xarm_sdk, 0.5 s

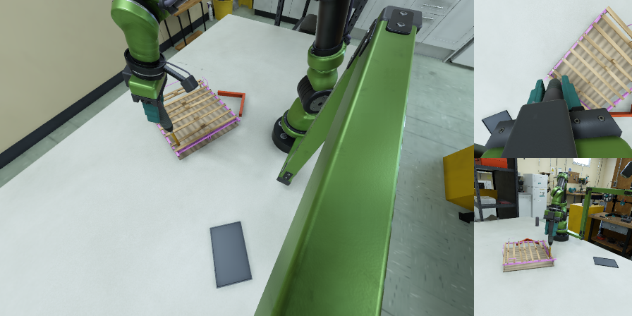R 355 279 211, 27 14 -95, 47 -88 0, 34. Camera 12 444 528, 23 -41 -88, -87 -49 0
arm.set_servo_cartesian([355.1, 278.5, 211.5, -179.9, -17.8, 27.9])
arm.set_gripper_position(309)

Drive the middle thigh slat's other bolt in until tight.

arm.set_servo_cartesian([358.2, 277.2, 209.7, -179.9, -17.8, 27.9])
arm.set_gripper_position(0)
